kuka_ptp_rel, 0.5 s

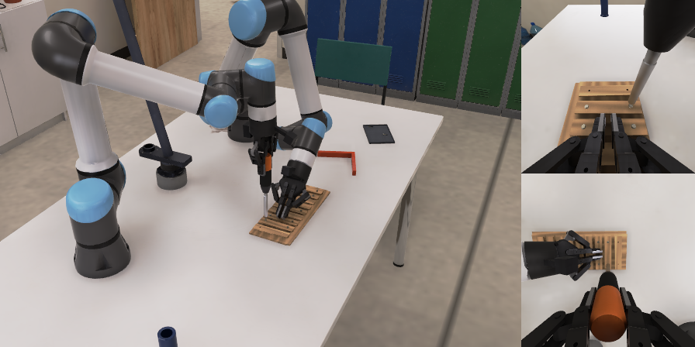R joints 30 -2 113 112 91 31, 391 -81 211, 3 0 -100, -2 -100 0, 32. L joints 19 31 130 181 43 117, 428 -39 40, -2 -77 -64, -100 2 0, 8. Camera 1014 -1300 1013, -40 76 -52, 89 45 -2

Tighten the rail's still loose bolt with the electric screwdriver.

R: PTP_REL {A1 0.18, A2 0.40, A3 1.02, A4 1.41, A5 0.00, A6 0.18}
R: GRIP(14.7)
L: GRIP(9.0)
